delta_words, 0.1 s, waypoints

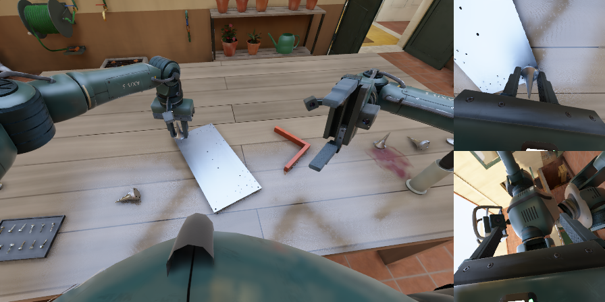R 153 218 224, -68 -6 -73, 10 98 -17, 110. L -154 445 469, 0 100 0, -99 0 10, 32. Base. Camera 483, 0 75 66, 100 0 0

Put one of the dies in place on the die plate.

R left 1 near 1 tipaway 0 L down 4 tipaway 0 close 7 B500499500
